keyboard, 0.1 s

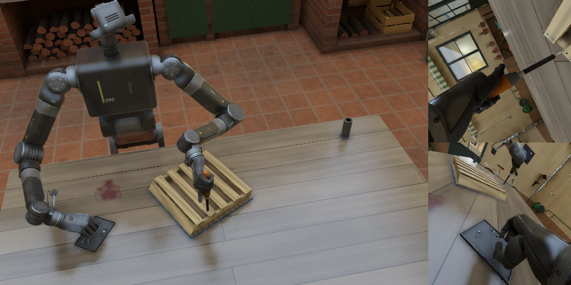R -535 1388 1002, 30 95 8, 95 -30 -6, 2, tips 17 35 106, 18 60 108, 7 43 74, -10 40 66, -22 39 59. L -32 1191 1023, 85 31 -43, 47 -7 88, 0, tips 66 -96 78, 21 -30 73, 6 -28 62, -11 -27 55, -28 -40 70. Base. Camera 1415, -3 68 73, 100 4 0

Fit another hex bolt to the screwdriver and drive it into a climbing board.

R> f1 k2 q7 j1 L> f1 s1
